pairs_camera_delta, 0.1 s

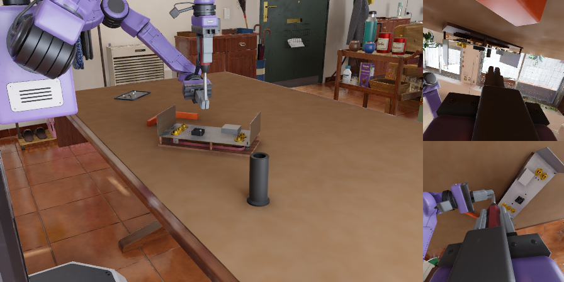R -20 -253 1151, 1 94 35, 38 32 -87, 28. L -22 -120 1214, 27 58 -77, 96 -11 26, 2. Base. Camera 1155, -2 -94 -35

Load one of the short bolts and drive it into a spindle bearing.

R: position x=+0 y=+0 z=+0 rotation rx=-0.2 ry=-10.8 rz=-4.0 grip=-28 | L: position x=+0 y=+0 z=+0 grip=-2 | base forward=+0 left=+0 turn_left=+0.0
